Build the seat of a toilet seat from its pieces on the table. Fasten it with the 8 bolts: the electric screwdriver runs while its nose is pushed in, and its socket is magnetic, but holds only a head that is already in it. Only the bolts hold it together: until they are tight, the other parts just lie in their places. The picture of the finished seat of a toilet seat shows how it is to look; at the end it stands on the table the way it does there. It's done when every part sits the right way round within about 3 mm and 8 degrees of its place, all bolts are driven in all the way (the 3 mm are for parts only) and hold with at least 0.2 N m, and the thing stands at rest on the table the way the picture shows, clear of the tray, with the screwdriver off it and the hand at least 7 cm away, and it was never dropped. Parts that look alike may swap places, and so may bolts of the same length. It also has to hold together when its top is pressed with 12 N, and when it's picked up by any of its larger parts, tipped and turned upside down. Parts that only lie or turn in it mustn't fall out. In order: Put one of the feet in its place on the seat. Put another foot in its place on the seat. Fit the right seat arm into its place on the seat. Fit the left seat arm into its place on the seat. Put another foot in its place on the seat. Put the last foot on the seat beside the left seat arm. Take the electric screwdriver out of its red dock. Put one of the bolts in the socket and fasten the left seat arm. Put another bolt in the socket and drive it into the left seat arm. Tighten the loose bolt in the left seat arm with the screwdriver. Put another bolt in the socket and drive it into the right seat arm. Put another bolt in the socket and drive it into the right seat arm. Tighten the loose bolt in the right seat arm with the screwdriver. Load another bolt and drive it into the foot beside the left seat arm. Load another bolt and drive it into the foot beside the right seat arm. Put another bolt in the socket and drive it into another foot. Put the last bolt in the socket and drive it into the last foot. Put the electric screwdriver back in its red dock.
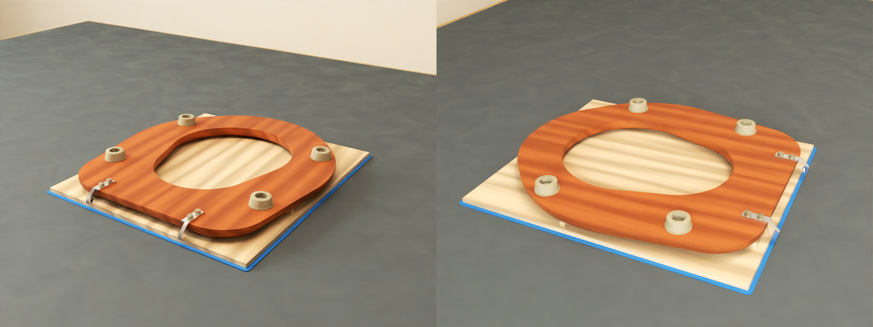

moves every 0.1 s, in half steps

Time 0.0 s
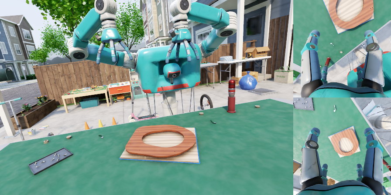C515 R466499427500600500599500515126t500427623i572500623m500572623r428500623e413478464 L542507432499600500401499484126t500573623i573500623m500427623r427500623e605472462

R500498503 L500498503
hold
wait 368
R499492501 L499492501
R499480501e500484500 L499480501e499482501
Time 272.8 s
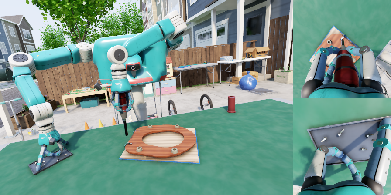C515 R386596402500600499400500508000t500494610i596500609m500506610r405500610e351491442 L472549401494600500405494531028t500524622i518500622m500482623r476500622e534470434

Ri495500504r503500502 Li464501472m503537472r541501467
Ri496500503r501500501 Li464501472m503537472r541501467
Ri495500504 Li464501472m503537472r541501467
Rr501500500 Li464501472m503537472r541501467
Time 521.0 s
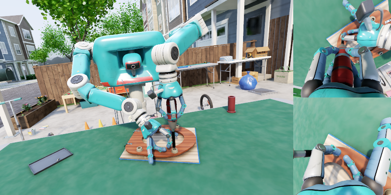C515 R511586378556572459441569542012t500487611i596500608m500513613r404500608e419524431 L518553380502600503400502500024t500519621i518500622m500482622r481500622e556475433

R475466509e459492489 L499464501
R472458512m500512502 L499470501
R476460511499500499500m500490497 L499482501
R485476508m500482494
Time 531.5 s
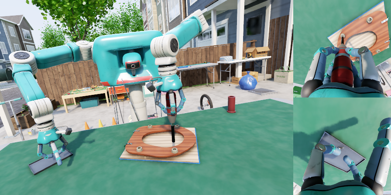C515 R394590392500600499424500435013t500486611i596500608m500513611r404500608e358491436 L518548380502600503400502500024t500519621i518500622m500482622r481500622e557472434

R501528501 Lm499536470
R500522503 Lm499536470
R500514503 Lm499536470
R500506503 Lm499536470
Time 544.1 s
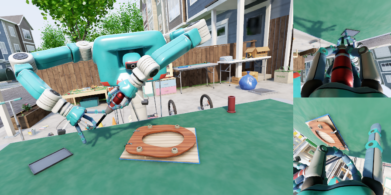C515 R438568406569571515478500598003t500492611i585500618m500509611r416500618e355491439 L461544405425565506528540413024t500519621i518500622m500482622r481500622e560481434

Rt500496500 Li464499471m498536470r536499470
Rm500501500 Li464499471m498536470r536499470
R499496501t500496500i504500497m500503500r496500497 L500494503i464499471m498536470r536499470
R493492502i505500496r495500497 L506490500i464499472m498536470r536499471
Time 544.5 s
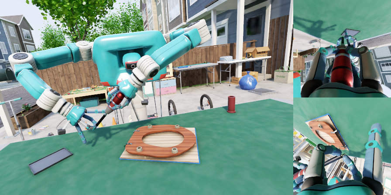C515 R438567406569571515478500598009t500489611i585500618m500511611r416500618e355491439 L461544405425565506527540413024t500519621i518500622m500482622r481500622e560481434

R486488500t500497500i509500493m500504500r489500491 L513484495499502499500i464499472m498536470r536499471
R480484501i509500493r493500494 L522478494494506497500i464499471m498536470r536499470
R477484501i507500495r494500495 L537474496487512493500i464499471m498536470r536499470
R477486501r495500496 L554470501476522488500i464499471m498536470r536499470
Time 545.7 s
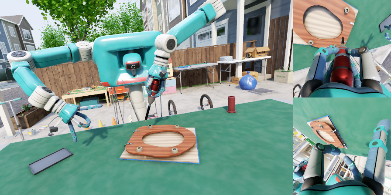C515 R432564406569571515478500598016t500486611i594500611m500515611r404500609e351488442 L506540417469595505434482427024t500519621i518500622m500482622r481500622e579457443

L579512541476576470500i464499471m498536470r536499470
L579518541482576469500i464499471m498536470r536499470e515480514
L575522540489572471500i464499471m498536470r536499470
L565528536492564473500i464499471m498536470r536499470
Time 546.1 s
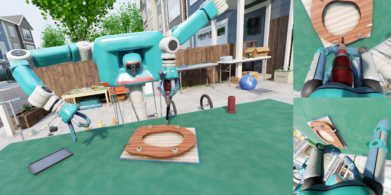C515 R432564406569571515478500598016t500486611i594500611m500515611r404500609e351487442 L523545426493600503403494475024t500519621i518500622m500482622r481500622e583453446

L550528531495550479500i464499471m498536470r536499470
L533522523498534487500i464499471m498536470r536499470
L517516514500520492500i464499471m498536470r536499470
L509508508i464499472m498536470r536499470
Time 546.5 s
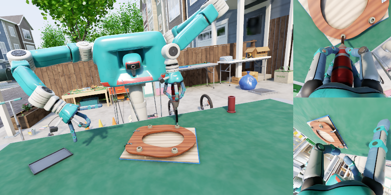C515 R432564406569571515478500598016t500486611i594500611m500515611r404500609e351487442 L530551429503600502400503499024t500519621i518500622m500482622r481500622e584455446

L502500504i464499472m498536470r536499470
L500498503500500500500i464499472m498536470r536499470
Li464499471m498536470r536499470
Li464499472m498536470r536499470
Li464499472m498536470r536499470
Li464499472m498536470r536499470
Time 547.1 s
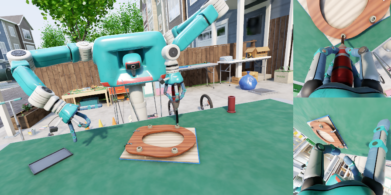C515 R432564406569571515478500598016t500486611i594500611m500515611r404500609e351487442 L531552430504600502400504499024t500519621i518500622m500482622r481500622e584455446

Li464499472m498536470r536499470
L499494501i464499472m498536470r536499470
Li464499472m498536470r536499470
Li464499472m498536470r536499470
Li464499472m498536470r537499470
Li464499472m498536470r537499470
Li464499472m498536470r537499470
Li464499472m498536470r537499470
Li464499472m498536470r537499470
Li464499472m498536470r537499470
Li464499472m498536470r537499470
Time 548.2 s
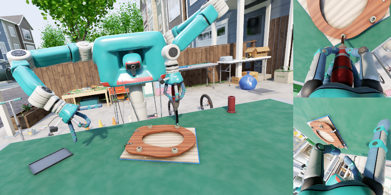C515 R432564406569571515478500598016t500486611i594500611m500515611r404500609e351487442 L530552429503600502400504499024t500519621i518500622m500482622r481500622e583455446

Li464499472m498536470r537499470
L499496501i464499472m498536470r537499470
L497498503i465499472m498536470r537499470
L497500503i465499472m498536470r537499470
L499500504i465499472m498536470r537499470
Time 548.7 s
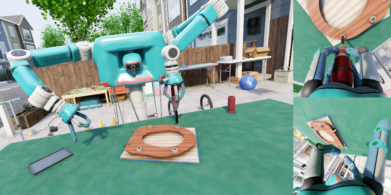C515 R432564406569571515478500598016t500486611i594500611m500515611r404500609e351487442 L530552430503600502400503499024t500519621i518500622m500482622r481500622e583456446

L500500503i465499472m498536470r537499470
L499502501i465499472m498536470r537499470
L499500501i465499472m498536470r537499470
L500500503i465499472m498536470r537499470
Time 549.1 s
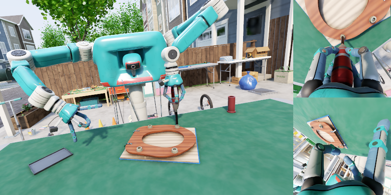C515 R432564406569571515478500598016t500486611i594500611m500515611r404500609e351487442 L530554430503600502400503499024t500519621i518500622m500482622r481500622e583457445

Li465499472m498536470r537499470
L500498503i465499472m498536470r537499470
L499500501i465499472m498536470r537499470
L499500501i465499472m498536470r537499470
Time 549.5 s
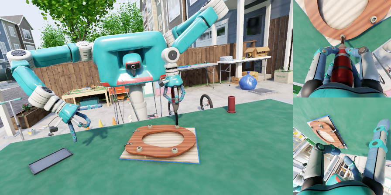C515 R432564406569571515478500598016t500486611i594500611m500515611r404500609e351487442 L530555430503600502400503499024t500519621i518500622m500482622r481500622e583457445

L500500500i465499472m498536470r537499470
L500500500i465499472m498536470r537499470
L500500503i465499472m498536470r537499470e496498499
L500498503i465499472m498536470r537499470
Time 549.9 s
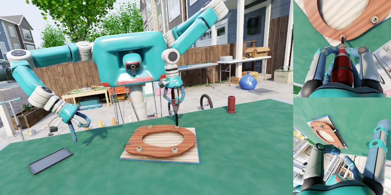C515 R432564406569571515478500598016t500486611i594500611m500515611r404500609e351487442 L530556430503600502400504499024t500519621i518500622m500482622r481500622e582458444

Li465499472m498536470r537499470
Li465499472m498536470r537499470
Li465499472m498536470r537499470
Li465499472m498536470r537499470
Li465499472m498536470r537499470
Li465499472m498536470r537499470
Li465499472m498536470r537499470
Li465499472m498536470r537499470
Li465499472m498536470r537499470
Li465499472m498536470r537499470
Li465499472m498536470r537499470
Li465499472m498536470r537499470
Li465499472m498536470r537499470
Li465499472m498536470r537499470
Li465499472m498536470r537499470
L500494503i465499472m498536470r537499470
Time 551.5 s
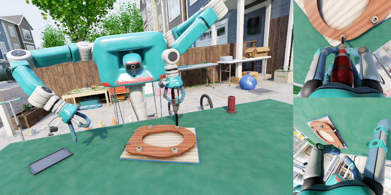C515 R432564406569571515478500598016t500486611i594500611m500515611r404500609e351487442 L530556430503600502400504499024t500519621i518500622m500482622r481500622e582458445

L500492503i465499472m498536470r537499470
L499490501i465499472m498536470r537499470
Li465499472m498536470r537499470
L499492501i465499472m498536470r537499470
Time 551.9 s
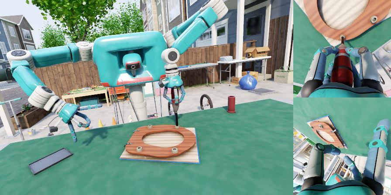C515 R432564406569571515478500598016t500486611i594500611m500515611r404500609e351487442 L530555430503600502400504499024t500519621i518500622m500482622r481500622e582457445

Li465499472m498536470r537499470
L499496501i465499472m498536470r537499470
L499498501i465499472m498536470r537499469
L499498501i465499472m498536470r537499469
L500498503i465499472m497536470r537499469
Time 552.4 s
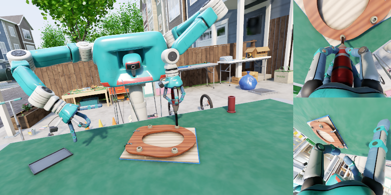C515 R432564406569571515478500598016t500486611i594500611m500515611r404500609e351487442 L530556430504600502400504499024t500519621i518500622m500482622r481500622e582458444

L500498503i465499472m497536470r537499470
L500498503i465499472m497536470r537499470
Li465499472m497536470r537499469
Li465499473m497536471r537499470
Li465499473m497536471r537499470
Li465499473m497536471r537499470
Li465498472m497536470r537499469
Li465498472m497536470r537499469
Li465498473m497536471r537499470
Li465498473m497536471r537499470
Li465498473m497536471r537499470
Li465498472m497536470r537499469
Li465498472m497536470r537499469
Li465498473m497536471r537499470
L500496500i465498473m497536471r537499470
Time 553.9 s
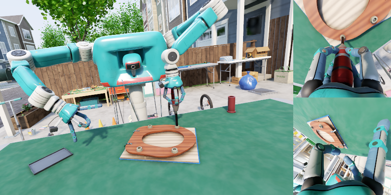C515 R432564406569571515478500598016t500486611i594500611m500515611r404500609e351487442 L530556430504600502400504499024t500519621i518500622m500482622r481500622e582458444

L500494500i465498473m497536471r537499470
L499492501i465498472m497536470r537499469
Li465498472m497536470r537499469
L499490501i465498472m497536470r537499469
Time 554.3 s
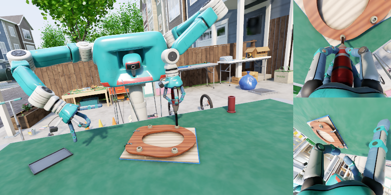C515 R432564406569571515478500598016t500486611i594500611m500515611r404500609e351487442 L530556430503600502400504499024t500519621i518500622m500482622r481500622e582458444

Li465498472m497536470r537499469
L501494501i465498472m497536470r537499469
L501496501i465498472m497536470r537499469
Li465498472m497536470r537499469
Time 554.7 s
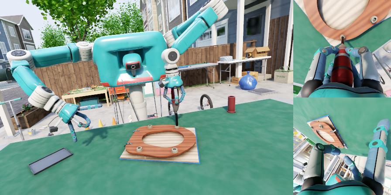C515 R432564406569571515478500598016t500486611i594500611m500515611r404500609e351487442 L530556430503600502400503499024t500519621i518500622m500482622r481500622e582457445

L499498501i465498472m497536470r537499469
Li465498472m497536470r537499469
L501498501i465498472m497536470r537498469
L501498501i465498472m497536470r537498469
L500498503i465498473m497536471r537498470
Li465498473m497536471r537498470
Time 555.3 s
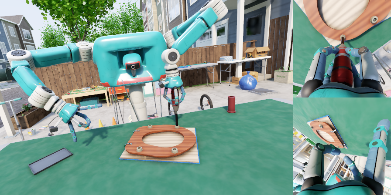C515 R432564406569571515478500598016t500486611i594500611m500515611r404500609e351487442 L530556430503600502400503499024t500519621i518500622m500482622r481500622e582458444

Li465498472m497536470r537498469
Li465498472m497536470r537498469
Li465498472m497536470r537498469
Li465498473m497536471r537498470
Li465498473m497536471r537498470
Li465498473m497536471r537498470
Li465498472m497536470r537498469
Li465498472m497536470r537498469
Li465498472m497536470r537498469
Li465498473m497536471r537498470
Li465498473m497536470r537498469
Li465498473m497536470r537498469
Li465498473m497536470r537498469
L499500501i465498473m497536470r537498469
L499502501i465498473m497536470r537498469
L501504501i465498473m497536470r537498469
L501508501i465498473m497536470r537498469
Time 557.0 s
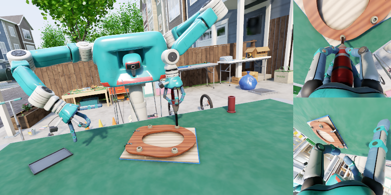C515 R432564406569571515478500598016t500486611i594500611m500515611r404500609e351487442 L530557430504600502400504499024t500519621i518500622m500482622r481500622e582458444

L500508503i465498473m497536470r537498469
L500508503i465498473m497536470r537498469
L501510501i465498473m497536470r537498469
L503512503i465498473m497536470r537498469
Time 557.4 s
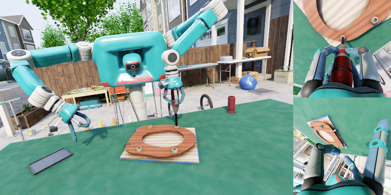C515 R432564406569571515478500598016t500486611i594500611m500515611r404500609e351487442 L530557430503600502400503499024t500519621i518500622m500482622r481500622e582459444

L503514503i464500471r536500472
R501498499
L503516503
hold
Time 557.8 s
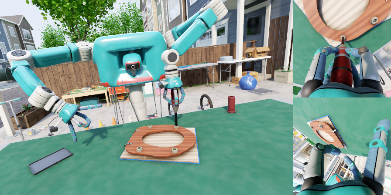C515 R432564406569571515478500598016t500486611i594500611m500515611r404500609e351487442 L529557430503600502400503498024t500519621i518500622m500482622r480500621e582459444

hold
hold
hold
hold
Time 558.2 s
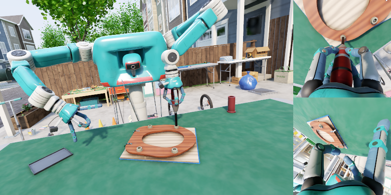C515 R432564406569571515478500598016t500486611i594500611m500515611r404500609e351487442 L529557430503600502400503498024t500519621i519500622m500482622r480500622e582459444

hold
hold
hold
L502514504
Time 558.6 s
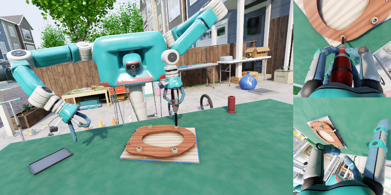C515 R432564406569571515478500598016t500486611i594500611m500515611r404500609e351487442 L529557430503600502400503498024t500519621i519500622m500482622r480500622e582459444

L502508504
L503500503
L501492501
L499486501
